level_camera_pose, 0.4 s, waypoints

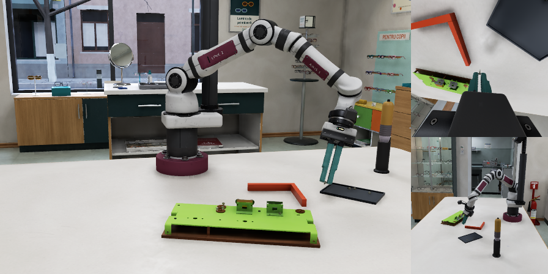R 306 314 1015, -30 88 -38, 95 22 -24, 6. Camera 385, 0 20 98, 100 -1 0
R577579504470588462595522476006

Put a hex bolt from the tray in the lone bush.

R563576488458555428590515459000
